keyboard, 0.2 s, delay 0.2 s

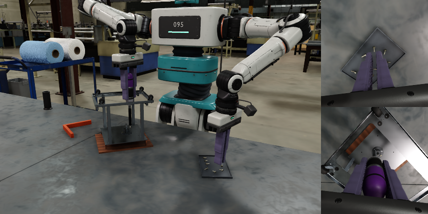R -124 266 1055, 0 100 0, -59 0 -81, 33. L 193 417 804, -4 100 4, -69 0 -72, 9. Base. Camera 459, 0 29 96, 100 0 0

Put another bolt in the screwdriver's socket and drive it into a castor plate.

R> d1 f2 w1 x10 L> f2
